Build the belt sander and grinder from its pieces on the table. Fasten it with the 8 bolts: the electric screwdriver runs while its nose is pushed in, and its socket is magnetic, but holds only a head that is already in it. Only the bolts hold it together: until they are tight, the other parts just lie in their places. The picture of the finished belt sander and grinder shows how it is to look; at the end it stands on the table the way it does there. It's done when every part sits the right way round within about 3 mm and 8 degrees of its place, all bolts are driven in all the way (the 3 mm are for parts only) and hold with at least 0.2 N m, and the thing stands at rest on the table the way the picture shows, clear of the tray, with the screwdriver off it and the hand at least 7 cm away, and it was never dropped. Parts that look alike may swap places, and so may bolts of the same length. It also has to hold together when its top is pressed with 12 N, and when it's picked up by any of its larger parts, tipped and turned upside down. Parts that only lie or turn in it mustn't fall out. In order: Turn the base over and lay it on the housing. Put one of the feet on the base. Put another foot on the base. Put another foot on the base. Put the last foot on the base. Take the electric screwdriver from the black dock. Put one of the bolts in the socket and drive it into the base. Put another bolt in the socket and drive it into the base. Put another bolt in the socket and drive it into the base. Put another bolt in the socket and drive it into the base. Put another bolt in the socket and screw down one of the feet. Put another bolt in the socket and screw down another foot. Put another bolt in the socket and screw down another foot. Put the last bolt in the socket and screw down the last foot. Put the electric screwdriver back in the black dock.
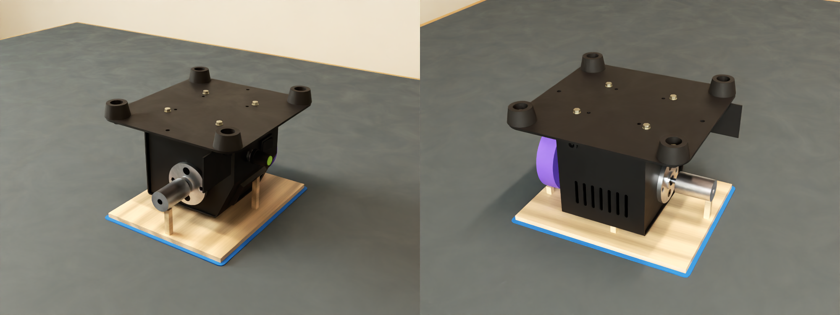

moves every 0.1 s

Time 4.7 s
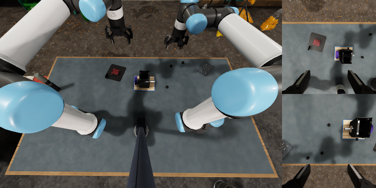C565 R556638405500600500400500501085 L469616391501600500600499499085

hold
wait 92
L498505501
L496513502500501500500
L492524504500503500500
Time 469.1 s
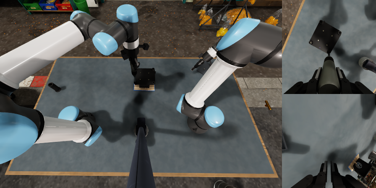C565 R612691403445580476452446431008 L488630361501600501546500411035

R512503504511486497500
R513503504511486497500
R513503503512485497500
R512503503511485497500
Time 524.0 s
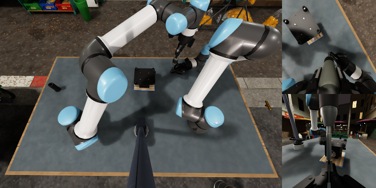C565 R562681389407509464463500593002 L560634388499600500554500584035

L498500500
L498500498
L500500497
L502500497
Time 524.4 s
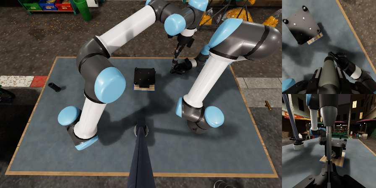C565 R562681389407509463463500593002 L559634387500600501554499584035

L503500498
L503500500
L501500502
L500500502
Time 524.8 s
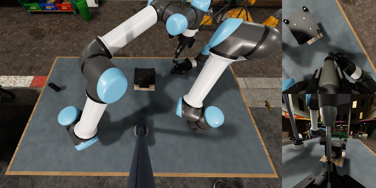C565 R562681389407509463463500593002 L560634387499600501554500584035

hold
L500500500500501499500
L500499500500515499500
L500499499500534499500
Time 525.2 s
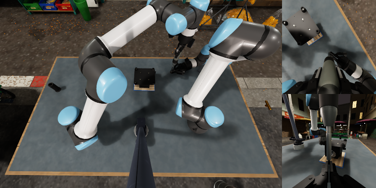C565 R562681389407509464463500593002 L560634388499600501561500579035

L500499499499544499500
L500500499499546499500
L500499499499546499500
L500499499500545500500
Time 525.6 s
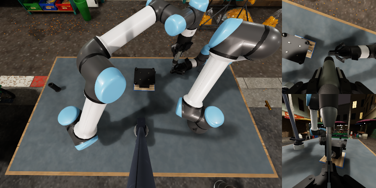C565 R562681389407509463463500593002 L560634387500600501597500523035

L500498500499546500500
L499498500499547500500
L499498500499546499500
L500498500500546500500
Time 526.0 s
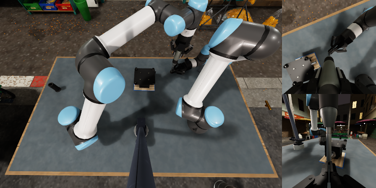C565 R562681389407508463463500593002 L559634387501600502589500455035

L500499501499546500500
L500499501499544500500
L499499500499530500500
L500499500500512500500
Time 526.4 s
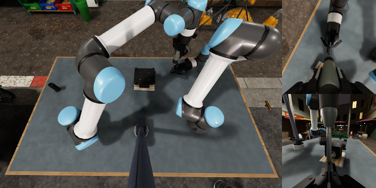C565 R562681389407509463463500593002 L559634388502600501548500412035

hold
hold
hold
hold
L499499500500501499500
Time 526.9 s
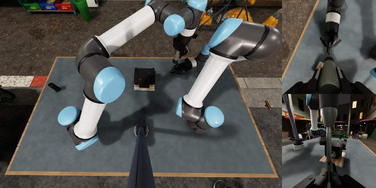C565 R562681389407509463463500593002 L559634388502600501547500412035

hold
hold
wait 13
L501498500
hold
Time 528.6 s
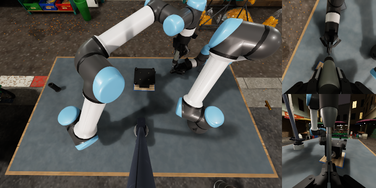C565 R562681389407509463463500593002 L559634388502600501546500411035

hold
L500498499
hold
L500498500
